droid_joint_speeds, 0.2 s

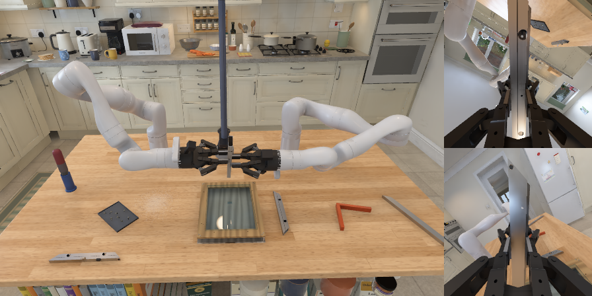R joints -27 55 -41 116 -79 59 129, 455 -16 284, 0 100 0, 87 0 -50, 23. L joints -46 88 -78 118 -28 22 93, 440 37 255, -1 -100 1, 87 -1 -50, 23. Camera 1246 -21 798, -86 1 -52, 2 100 -2

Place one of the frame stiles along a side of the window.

[-0.01, 0.04, 0.00, 0.00, -0.01, 0.02, 0.02, 0.48, 0.00, 0.00, 0.00, 0.00, 0.00, 0.00, 0.00, 1.00]
